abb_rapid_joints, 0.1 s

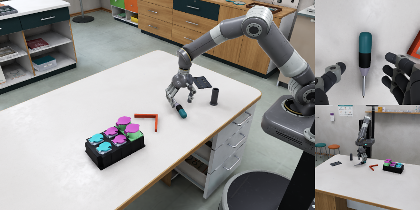R joints -39 39 -29 99 14 55 -77, 612 181 78, 3 6 -100, 52 85 7, 83, tips 0 -61 176, 30 47 178, 0 45 178, -30 46 178. Torso joints 679. Base. Camera -129 1197 915, 55 -61 -57, -74 -67 1
MoveAbsJ [-38.6,38.8,-29.1,98.5,14.0,54.9,-77.3], vmax, fine, tool0;
g_MoveTo 83.3;
Set_thumb [0.0,-61.4,175.9];
Set_index [30.3,47.0,178.1];
Set_middle [0.0,45.2,177.9];
Set_ring [-30.3,46.1,178.0];
Set_torso [679.0];
Set_base [0.0,0.0,0.0];

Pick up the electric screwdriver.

MoveAbsJ [-42.2,39.3,-30.6,98.5,10.5,57.0,-73.6], vmax, fine, tool0;
g_MoveTo 69.0;
Set_thumb [0.0,-50.4,175.9];
Set_index [30.3,39.1,178.0];
Set_middle [0.0,40.5,177.9];
Set_ring [-30.3,38.7,178.0];
